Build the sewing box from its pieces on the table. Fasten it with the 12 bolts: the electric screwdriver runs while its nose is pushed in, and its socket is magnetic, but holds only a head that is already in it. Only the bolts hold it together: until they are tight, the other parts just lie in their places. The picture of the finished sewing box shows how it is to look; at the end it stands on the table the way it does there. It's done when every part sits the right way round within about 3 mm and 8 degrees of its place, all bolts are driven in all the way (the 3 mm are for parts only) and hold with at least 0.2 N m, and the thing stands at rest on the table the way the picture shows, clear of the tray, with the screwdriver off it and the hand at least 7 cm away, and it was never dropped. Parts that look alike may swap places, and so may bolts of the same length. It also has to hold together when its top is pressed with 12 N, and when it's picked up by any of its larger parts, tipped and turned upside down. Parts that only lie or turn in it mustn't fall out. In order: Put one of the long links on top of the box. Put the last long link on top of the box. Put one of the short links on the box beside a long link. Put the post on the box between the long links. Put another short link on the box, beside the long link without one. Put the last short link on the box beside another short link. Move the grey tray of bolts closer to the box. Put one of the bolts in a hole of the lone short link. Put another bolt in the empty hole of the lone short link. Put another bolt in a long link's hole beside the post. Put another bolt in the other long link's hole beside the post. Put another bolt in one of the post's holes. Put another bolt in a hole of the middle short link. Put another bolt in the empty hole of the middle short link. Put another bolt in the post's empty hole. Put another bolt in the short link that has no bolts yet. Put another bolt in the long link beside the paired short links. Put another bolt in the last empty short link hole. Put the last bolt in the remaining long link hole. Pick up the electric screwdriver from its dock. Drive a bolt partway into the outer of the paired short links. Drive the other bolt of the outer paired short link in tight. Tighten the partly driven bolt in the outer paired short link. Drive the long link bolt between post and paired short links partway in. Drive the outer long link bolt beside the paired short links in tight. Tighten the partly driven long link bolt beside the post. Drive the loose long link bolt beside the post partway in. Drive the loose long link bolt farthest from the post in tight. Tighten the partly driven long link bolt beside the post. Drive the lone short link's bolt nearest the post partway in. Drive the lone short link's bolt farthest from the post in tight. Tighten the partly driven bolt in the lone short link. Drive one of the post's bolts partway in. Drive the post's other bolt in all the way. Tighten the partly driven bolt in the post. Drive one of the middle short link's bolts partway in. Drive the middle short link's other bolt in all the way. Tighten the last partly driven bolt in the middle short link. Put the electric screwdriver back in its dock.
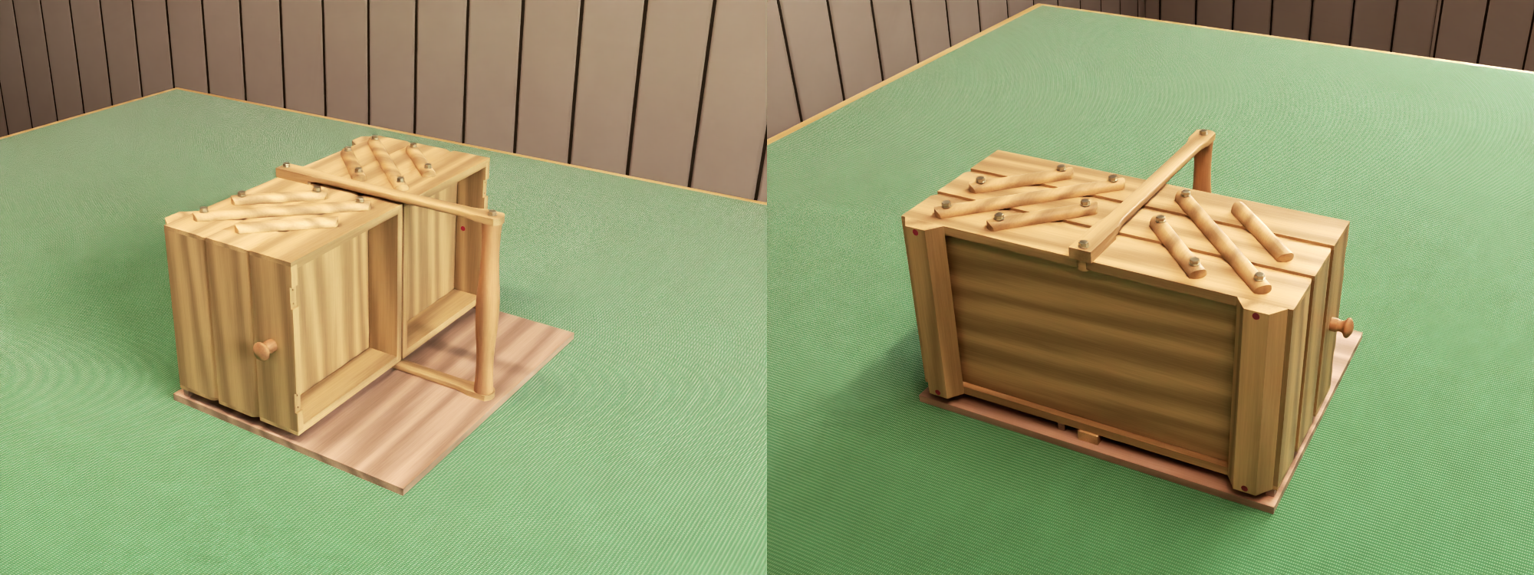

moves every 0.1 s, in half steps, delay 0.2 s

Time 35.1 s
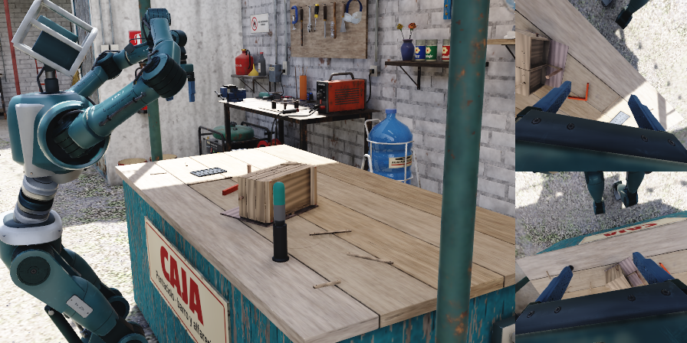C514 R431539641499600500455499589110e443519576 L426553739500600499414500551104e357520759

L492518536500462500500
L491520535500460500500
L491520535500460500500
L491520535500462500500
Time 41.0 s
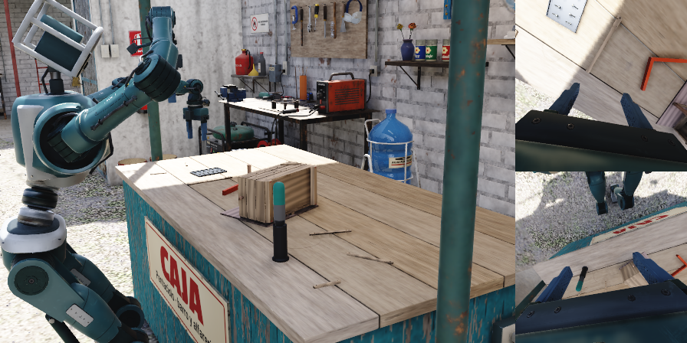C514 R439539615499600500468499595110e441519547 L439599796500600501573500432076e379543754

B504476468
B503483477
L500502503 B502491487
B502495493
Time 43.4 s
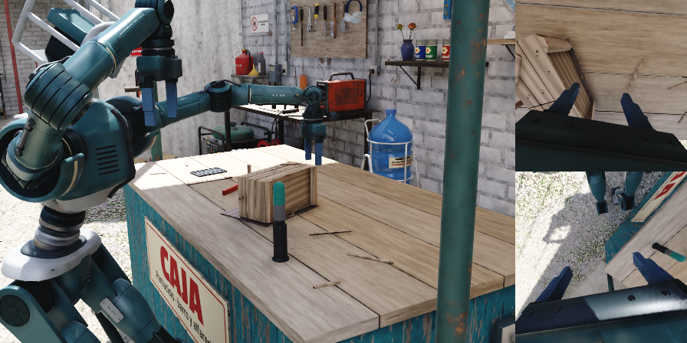C514 R450539516499600501524499597110e416519458 L547599669501600500525500403076e475543666

B507491484
hold
hold
hold
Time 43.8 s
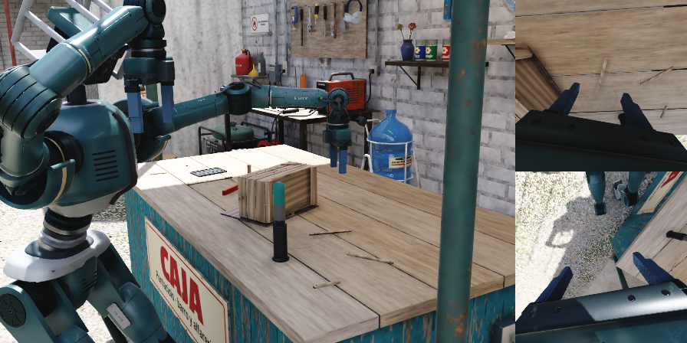C514 R449539503499600501531499595110e412520450 L557599649500600501518501402076e482543655

hold
hold
hold
hold
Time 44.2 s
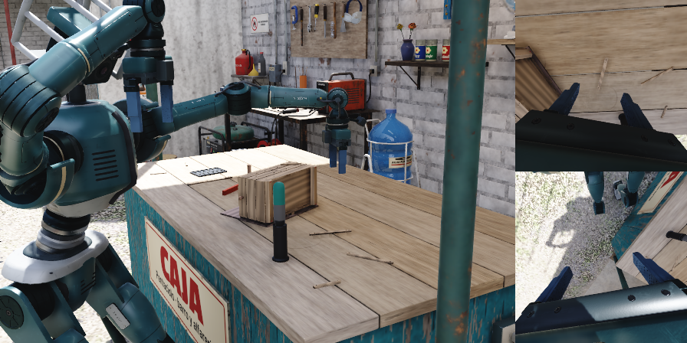C514 R449539504499600501531499595110e412519451 L557599650501600500518500402076e482543655

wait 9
L500504500
L502514496
L502530493
L504550489500502500500
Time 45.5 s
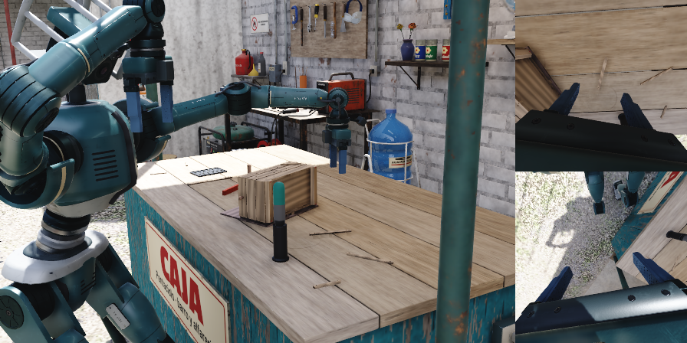C514 R449539504499600501531499595110e412519450 L557600650501600500518500402076e482543655

L504566489
L505574488500502500500
L505564488500502500500
L503544492
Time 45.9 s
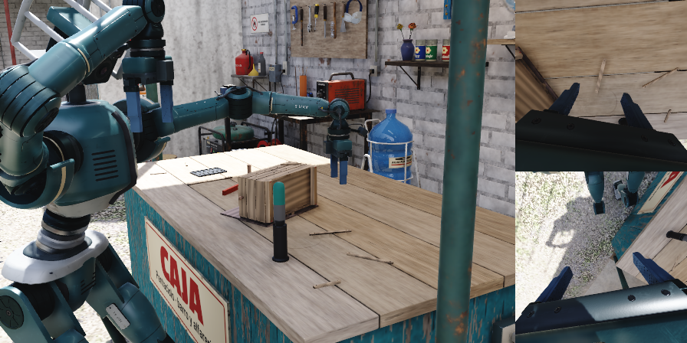C514 R449539504499600501531500595110e412519450 L557611648500600500517500402076e484549654

L502526496
hold
hold
hold
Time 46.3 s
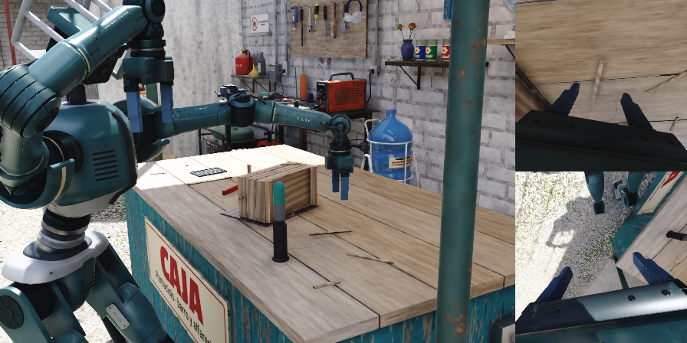C514 R449539504499600501531500595110e412519450 L558620646500600500517500401076e485552653

hold
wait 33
L500502500500500500494
L496508501
L489518499500500500483
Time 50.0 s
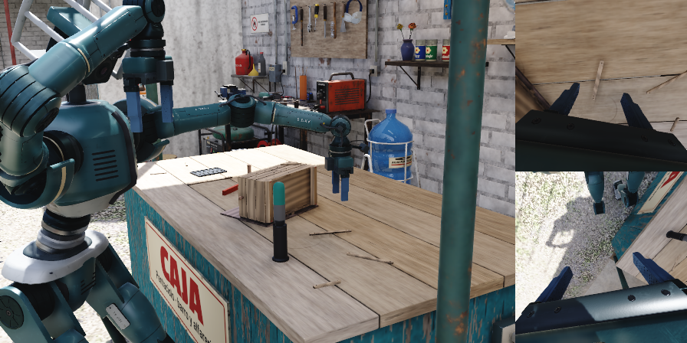C514 R449539504499600501531500595110e412519450 L558620646500600500517500401074e485552653

L479536500
L470552499500500500483
L465562499
L463564497500500500483
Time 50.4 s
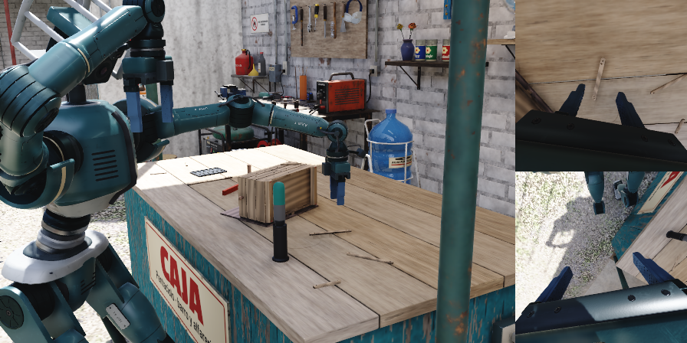C514 R449539504499600501531499595110e412519450 L554627646500600501517500401048e483553657

L462564496
L463562497499500498493
L473554500
L484544500
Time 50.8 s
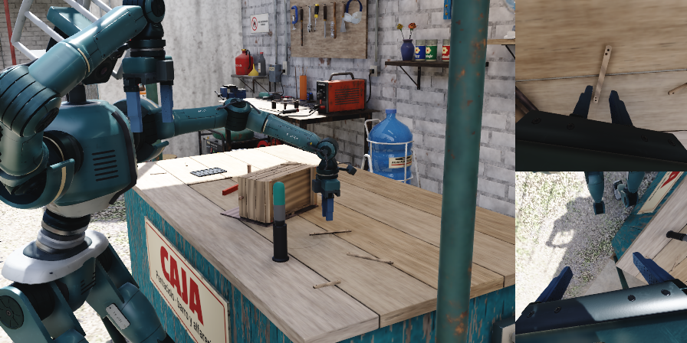C514 R449539504499600501531499595110e412519450 L546640645501600500517500401028e479556663

L493534498
L499526498
L500514500
hold
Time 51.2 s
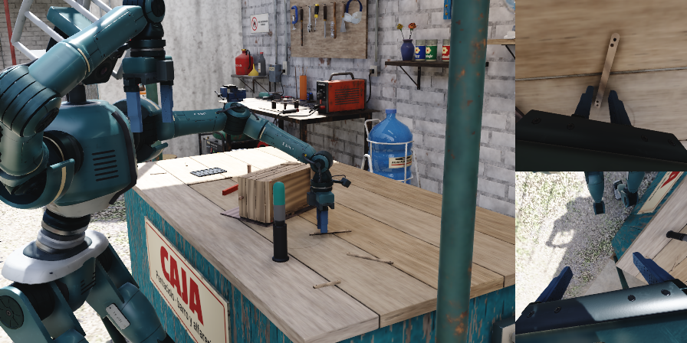C514 R449539504499600501531499595110e412519450 L544648645501600500517500401028e479560663

hold
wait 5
L500504500
L500506500
L500506500
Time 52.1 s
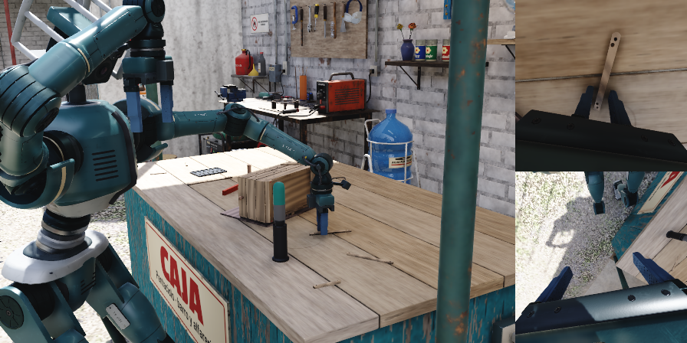C514 R449539504499600501531500595110e412519450 L544648645501600500517500401028e479560663

L500506500
L500506500
L499506498
L500500500
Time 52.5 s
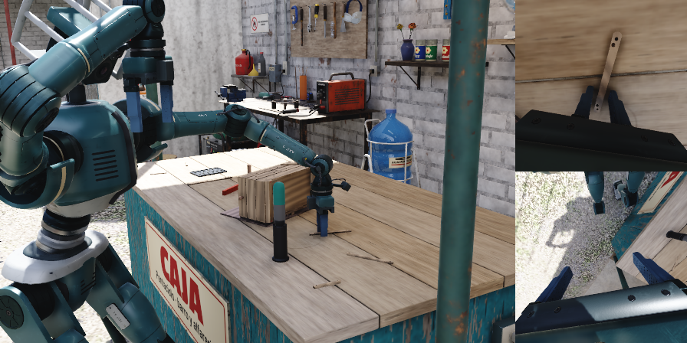C514 R449539504499600501531499595110e412519450 L544650645501600500517500401028e479561662

hold
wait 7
L500500500500500500472
hold
hold
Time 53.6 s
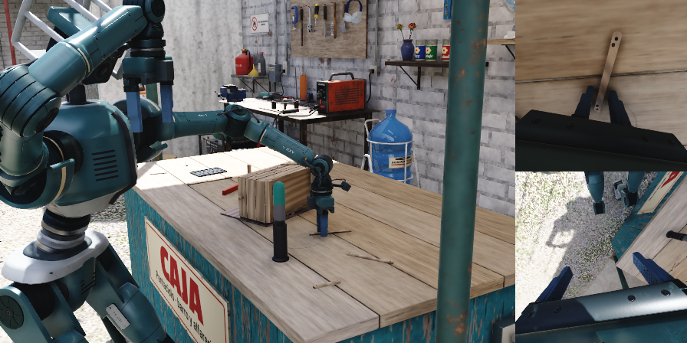C514 R449539504499600501531500595110e412519450 L544650645501600500517500401028e479561662

hold
hold
hold
hold
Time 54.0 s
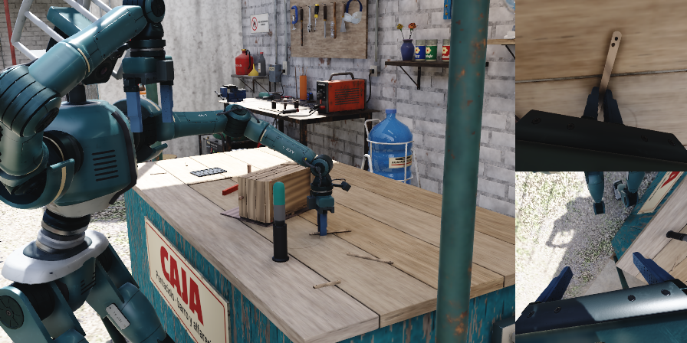C514 R449539504499600501531500595110e412519450 L544650645501600500517500401010e479561662

hold
hold
hold
hold
